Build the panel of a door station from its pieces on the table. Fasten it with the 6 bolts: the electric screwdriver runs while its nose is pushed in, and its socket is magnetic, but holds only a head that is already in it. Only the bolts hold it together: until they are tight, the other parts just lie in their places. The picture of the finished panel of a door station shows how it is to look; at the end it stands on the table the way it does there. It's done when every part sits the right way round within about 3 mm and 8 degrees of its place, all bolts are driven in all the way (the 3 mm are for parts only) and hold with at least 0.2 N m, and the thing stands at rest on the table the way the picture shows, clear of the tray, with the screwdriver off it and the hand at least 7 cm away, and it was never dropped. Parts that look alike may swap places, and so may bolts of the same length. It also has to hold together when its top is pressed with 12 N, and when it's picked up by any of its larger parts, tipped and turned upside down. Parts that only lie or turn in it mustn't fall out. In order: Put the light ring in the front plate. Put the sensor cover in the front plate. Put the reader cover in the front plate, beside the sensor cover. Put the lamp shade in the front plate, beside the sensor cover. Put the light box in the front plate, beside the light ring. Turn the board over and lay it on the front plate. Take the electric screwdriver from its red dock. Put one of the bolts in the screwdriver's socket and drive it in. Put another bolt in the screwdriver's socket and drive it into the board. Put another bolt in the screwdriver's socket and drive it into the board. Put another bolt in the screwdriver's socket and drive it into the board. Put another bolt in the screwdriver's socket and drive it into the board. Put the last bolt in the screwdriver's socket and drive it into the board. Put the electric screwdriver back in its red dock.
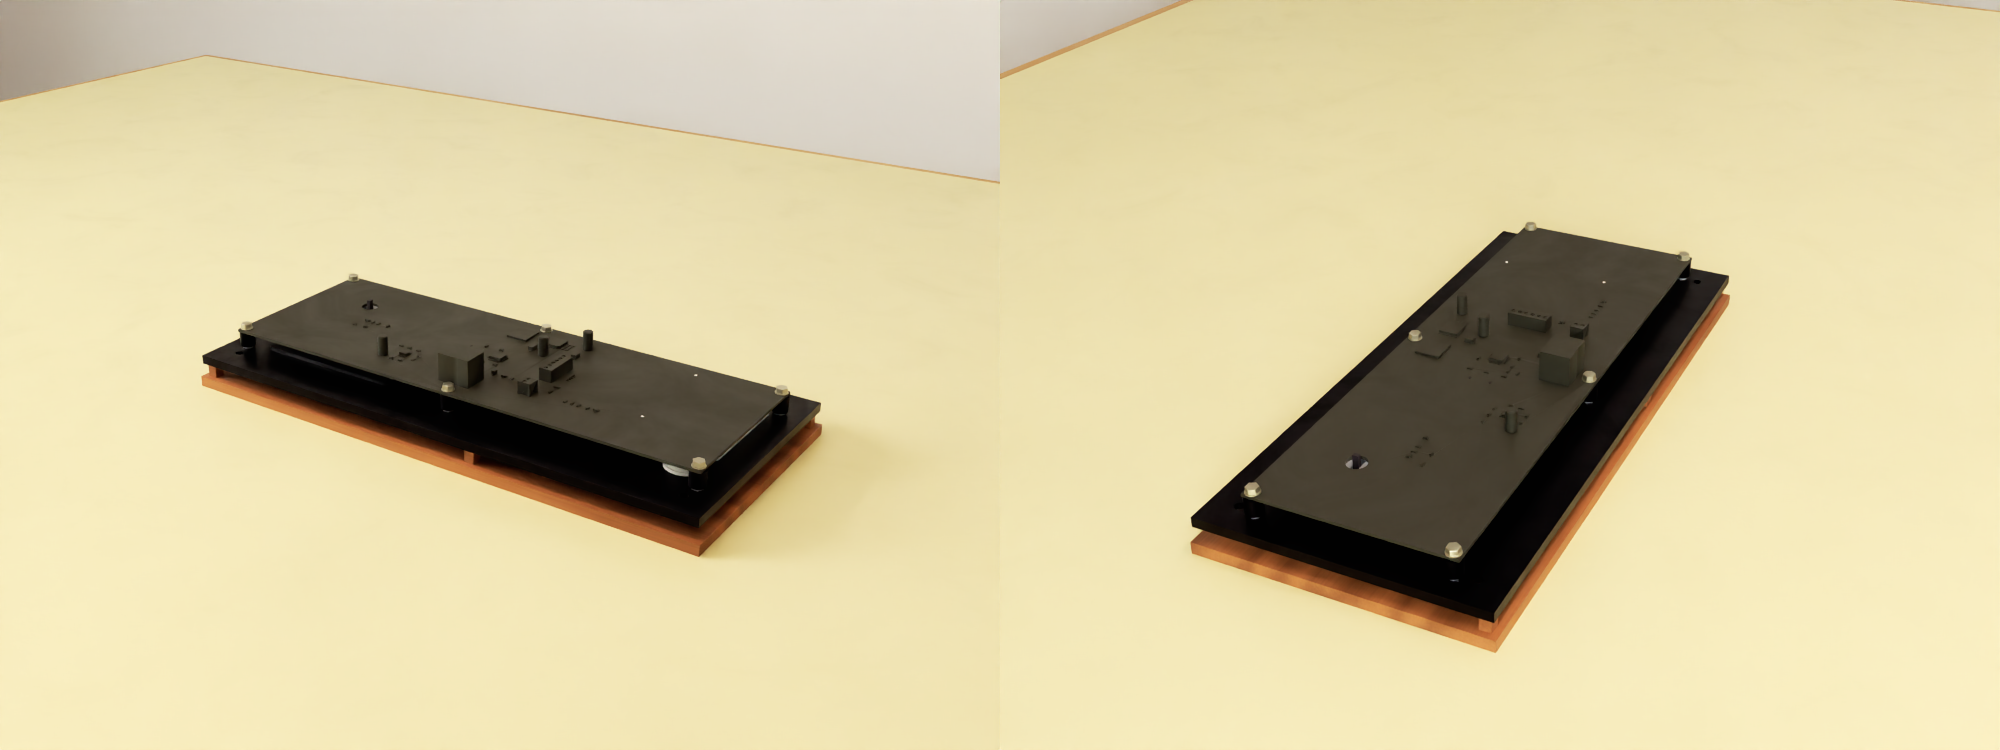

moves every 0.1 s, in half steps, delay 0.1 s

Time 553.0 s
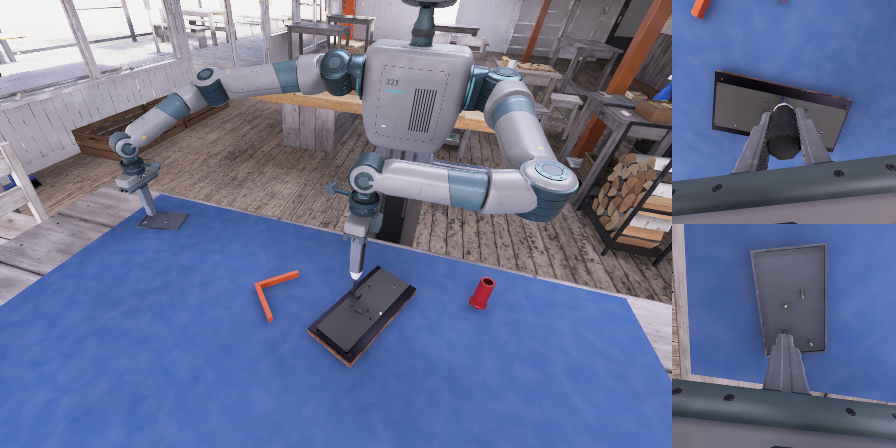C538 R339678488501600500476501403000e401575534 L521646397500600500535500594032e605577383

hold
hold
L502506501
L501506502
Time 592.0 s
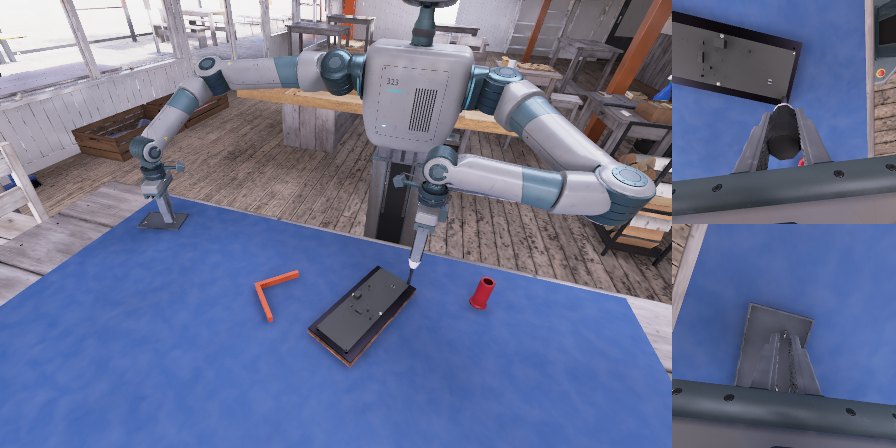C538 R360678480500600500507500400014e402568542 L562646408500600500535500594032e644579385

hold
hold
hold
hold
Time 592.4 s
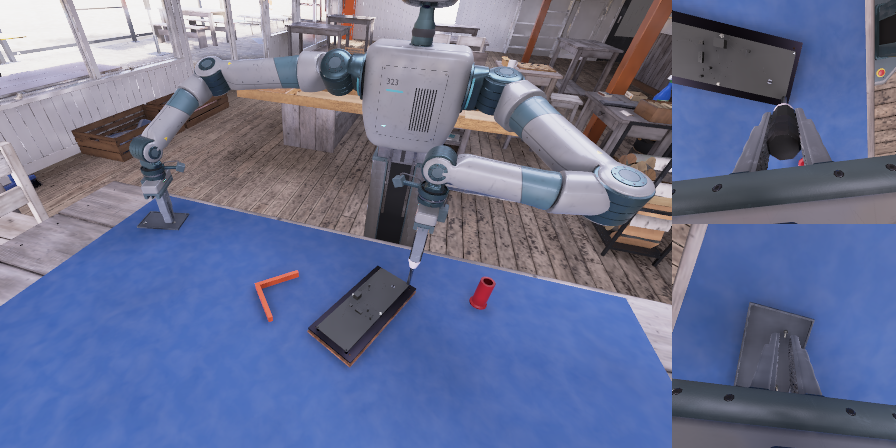C538 R359678480500600500507500400014e402568542 L562646408500600500535500594032e644579385

L502506501
hold
L502508501
hold
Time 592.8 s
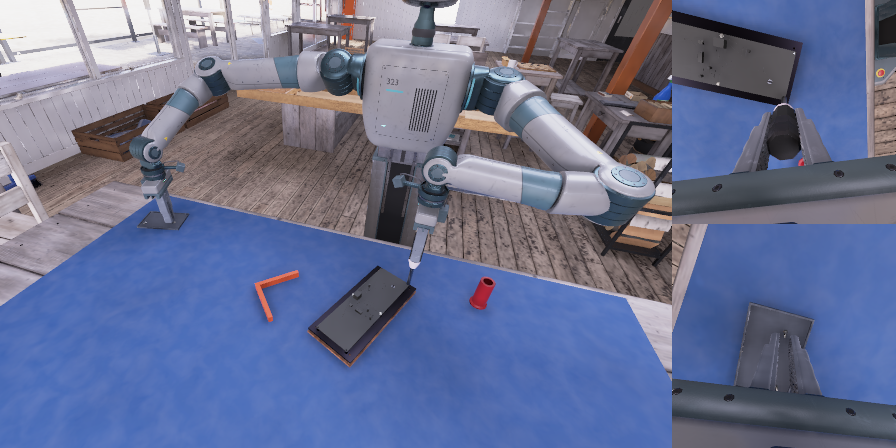C538 R359678480500600500507500400014e402568542 L562646408500600500535500594032e644579385

hold
hold
L502504501
L502500501500498500500
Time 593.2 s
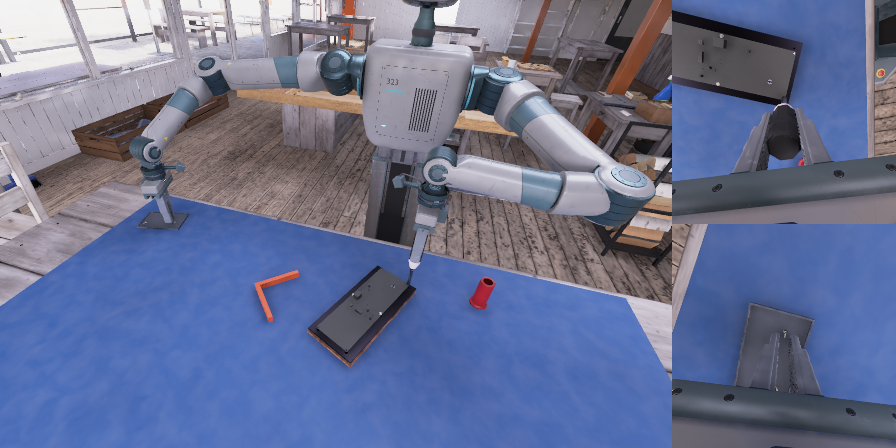C538 R360678480500600500507500400014e402568542 L562646408500600500534500594032e644579385

L502496501500496500500
L502494501500492500500
L503492503
L502488501498494501500
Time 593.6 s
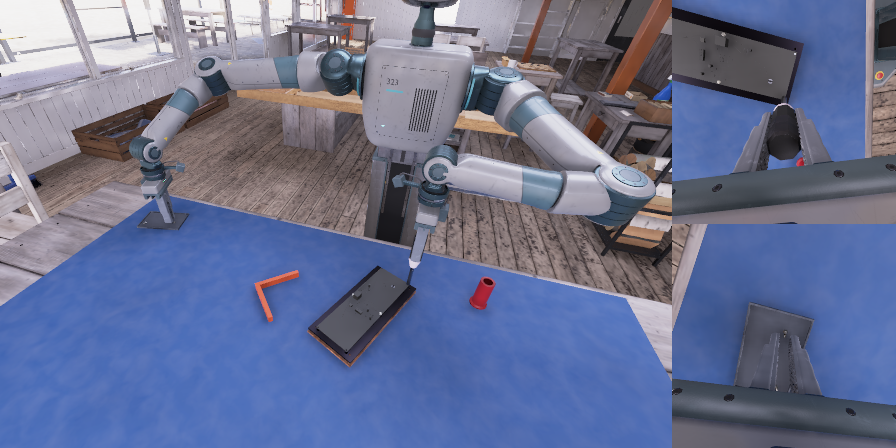C538 R359678480500600500507500400014e402568542 L562645408500600500531500595032e644579385

L502486501
R501496502 L502484501
L502490501500500500500
hold
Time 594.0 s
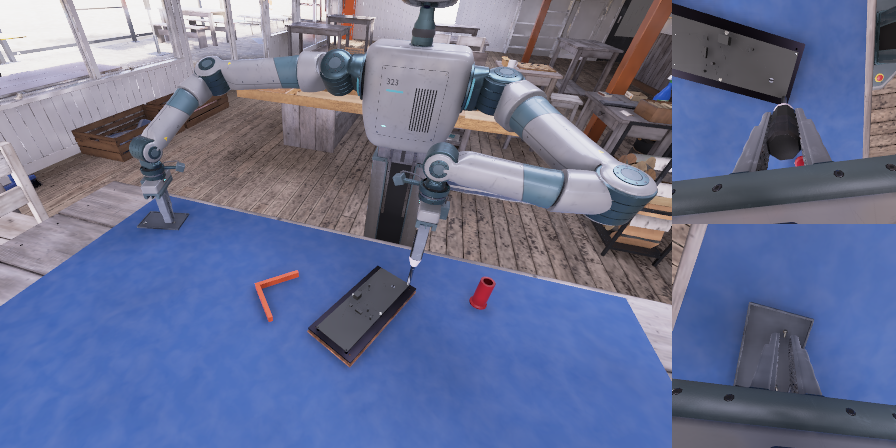C538 R359677480500600500507500400014e402568542 L562644408500600499530501595032e644578385

hold
hold
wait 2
L502500501500504500500
L502502501500510500500
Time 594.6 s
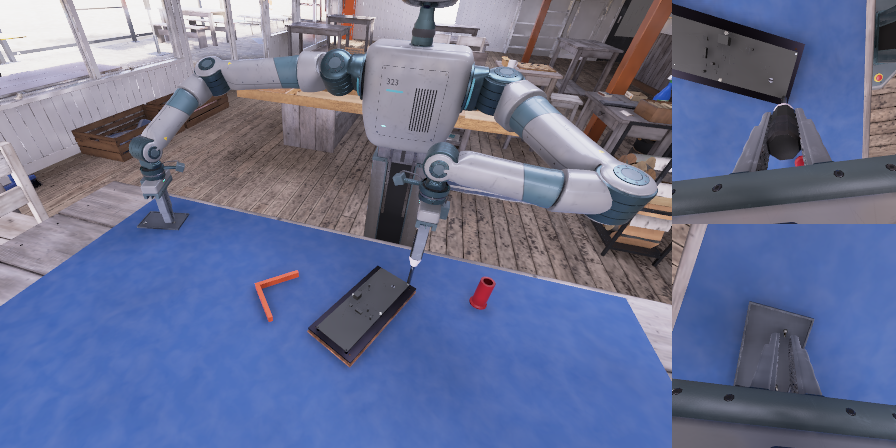C538 R359678480500600500507500400014e402568542 L562644408500600500530500595032e644578385

L502504501500510500500
L502504501
L502504501
L502504501
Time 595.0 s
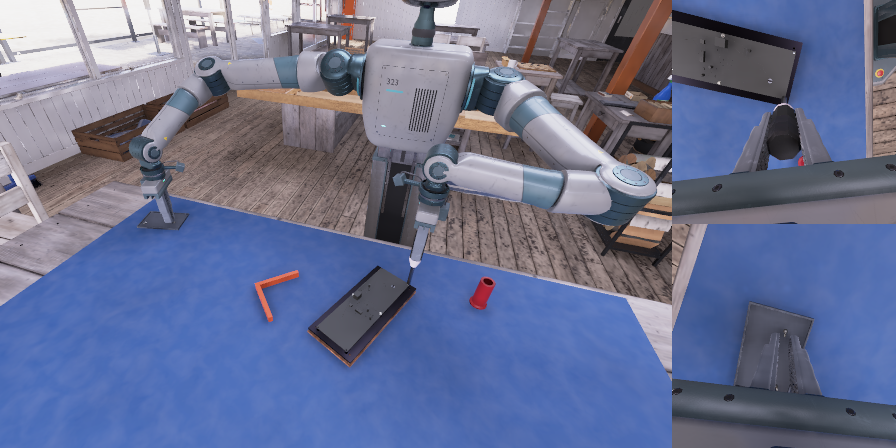C538 R359678480500600500507500400014e402568542 L562645408500600500535500594032e644579385

L502504501
L502506501
L502506501
L502508501
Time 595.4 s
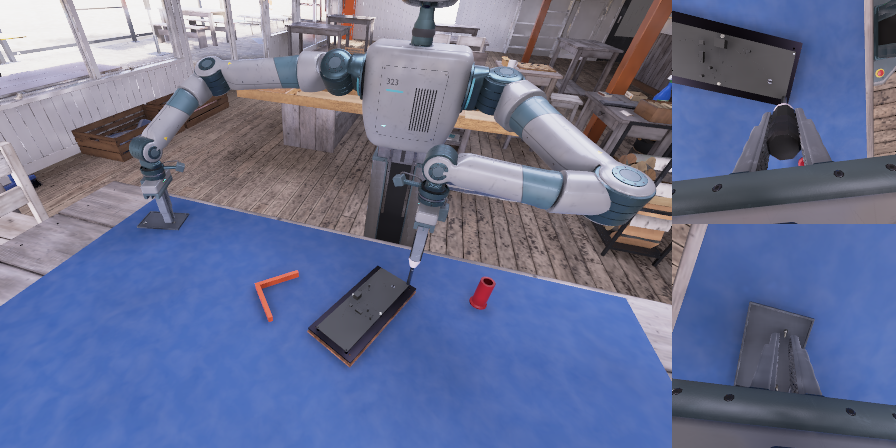C538 R359678480500600500507500400014e402568542 L562645408500600500535500594032e644579385

hold
L502506501
L502506501
L502508501
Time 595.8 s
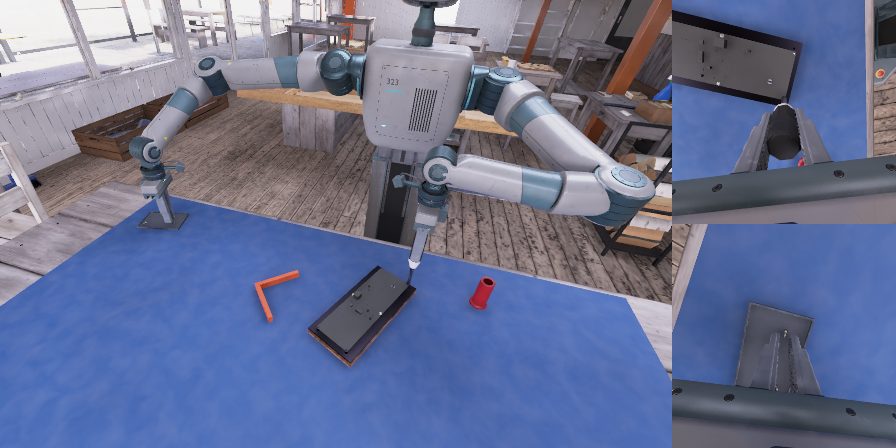C538 R359678480500600500507500400014e402568542 L562646408500600500534500594032e644580385

hold
hold
L502506501
hold
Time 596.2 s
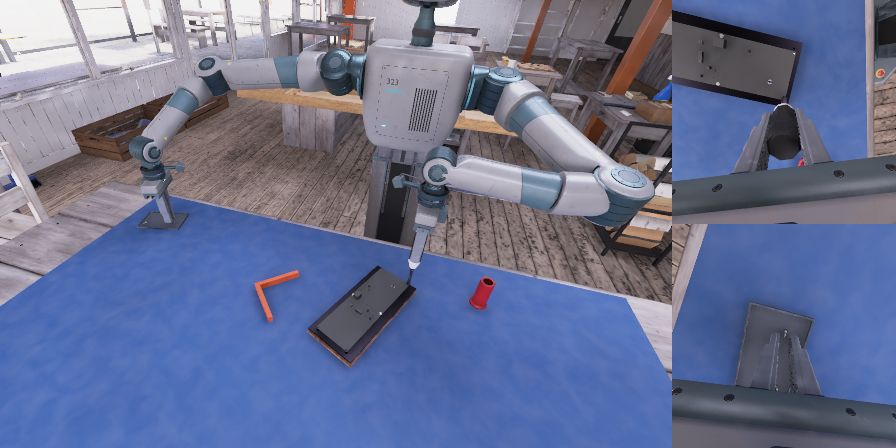C538 R359678480500600500507500400014e402568542 L562646408500600500534500594032e644580385

hold
hold
hold
hold
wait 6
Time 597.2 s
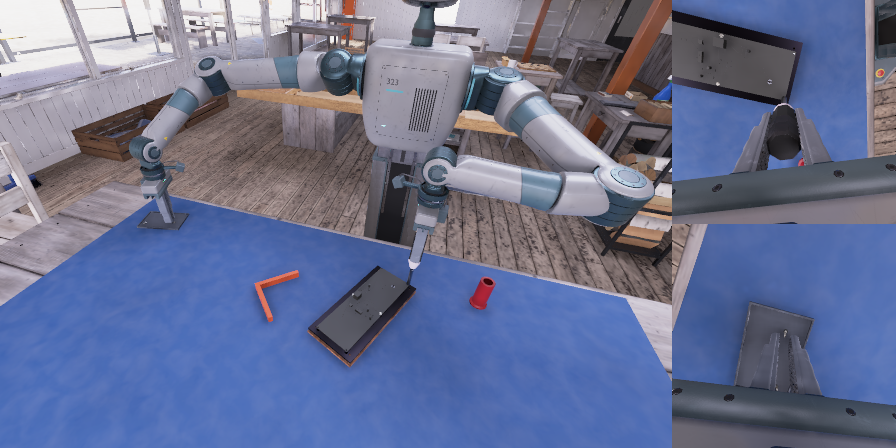C538 R359678480500600500507500400014e402569542 L562646408500600500534500594032e644580385

L502502501
L502498501498498501500
L502494501498494501500
L502494501500492500500
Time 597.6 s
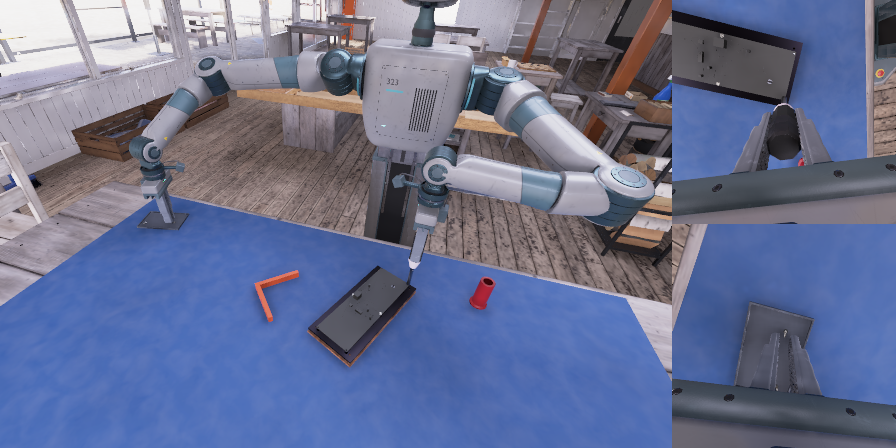C538 R359678480500600500507500400014e402569542 L562645408500600500533500594032e644579385

L502490501500492500500
L502486501
L502484501
hold
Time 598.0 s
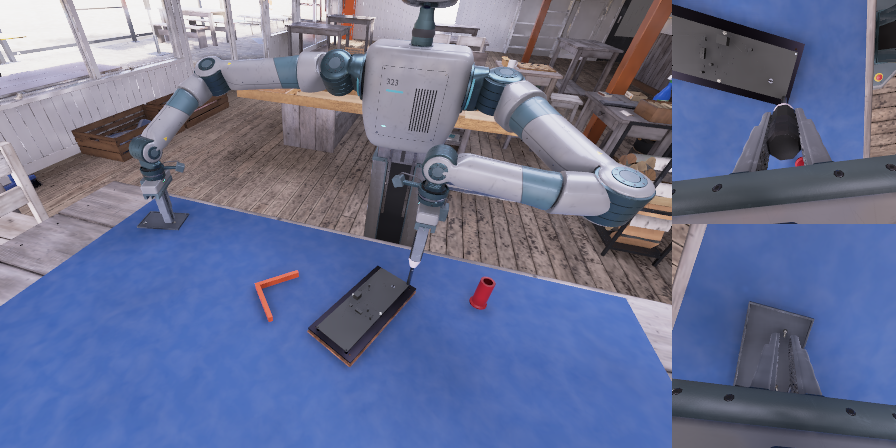C538 R359678480500600500507500400014e402568542 L562644408500600500530500595032e644579385

hold
hold
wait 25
R502498501 L502492501
R502502499 L501474502501504502500
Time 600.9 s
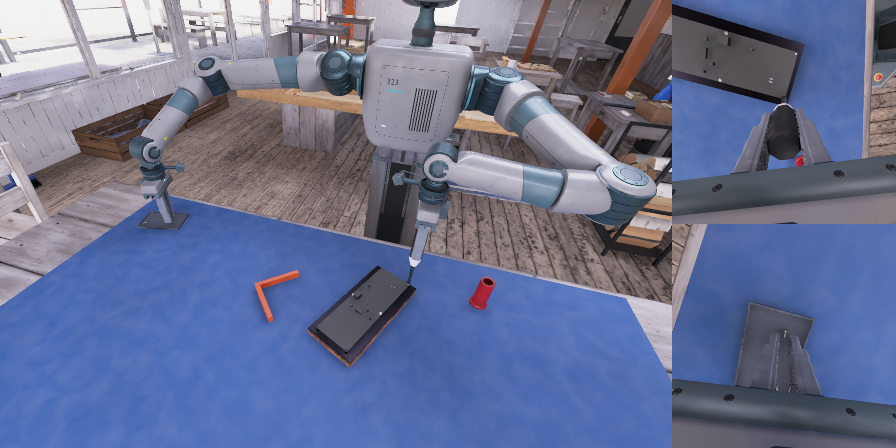C538 R359678480500600500507500400014e402568542 L562644408500600500530500595032e644578385

R500508500502498499500 L494452502501506502500
R500512500 L467438502500508500500
R500514500 L434440503500508500500
R500512500 L401450505
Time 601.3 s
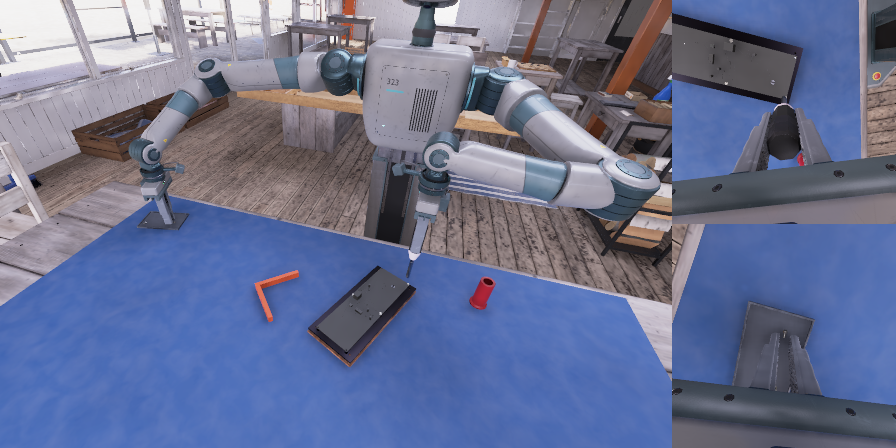C538 R359680480501600501508501400014e402570540 L557635408500600500534500594032e638573383

R501512502 L383464507
L376474507498500501500
R502500501498500501497 L376478507
R502498501500500500509 L376478507
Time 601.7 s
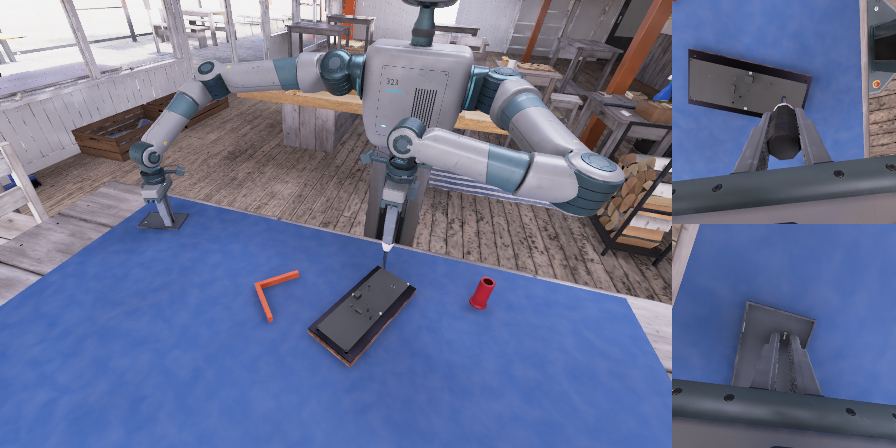C538 R359681479500600501508500400011e402571540 L536630409501600500535499594032e616571381

R502498501500500500497 L376478507
L375478507
R502498501500500500497 L375478507
R502498501500500500497 L375478507
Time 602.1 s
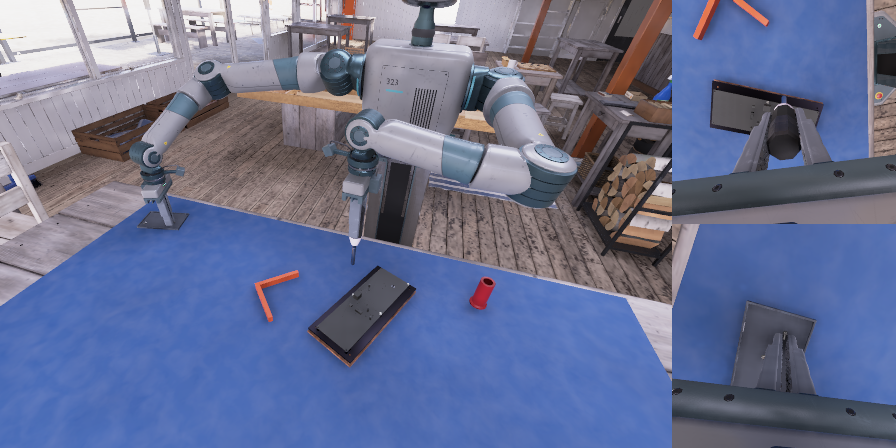C538 R359681480500600501508501400010e402571540 L514627410501600500535499594032e595568384

R504500501500500500497 L376478507
R502498501500500500497 L386480504
L399482504
L421486503
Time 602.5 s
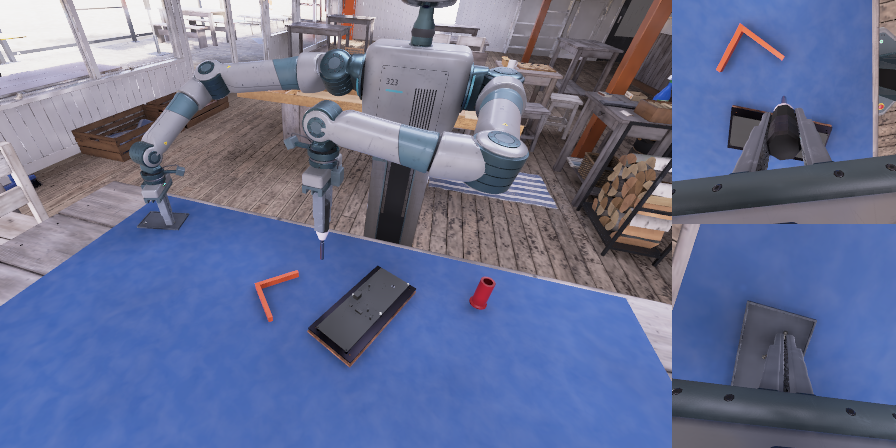C538 R359681480501600501508501400002e402571540 L494624411501600501535499594032e576565391

L440488502
R502488499 L463490501
R502480499498500501509 L477492501
R502474499
